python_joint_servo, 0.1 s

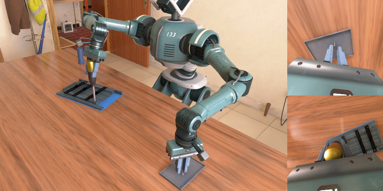R joints 105 34 -92 104 -95 85 -115, 499 -102 179, 34 3 -94, 10 -100 1, 37. L joints 80 60 -84 64 -93 85 67, 520 485 25, 0 0 -100, 89 -45 0, 14. Torso joints 273. Base. Camera 1020 808 647, -60 -63 -50, -73 69 2
right.servo_j([1.826, 0.585, -1.607, 1.813, -1.653, 1.476, -2.010])
right.gripper.move(0.037)
left.servo_j([1.392, 1.042, -1.468, 1.119, -1.631, 1.485, 1.172])
left.gripper.move(0.014)
torso.move(0.273)
base.move(0.000, 0.000, 0.000)

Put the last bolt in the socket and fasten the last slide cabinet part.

right.servo_j([1.815, 0.588, -1.614, 1.816, -1.662, 1.465, -2.008])
right.gripper.move(0.000)
left.servo_j([1.395, 1.038, -1.462, 1.103, -1.632, 1.491, 0.811])
left.gripper.move(0.008)
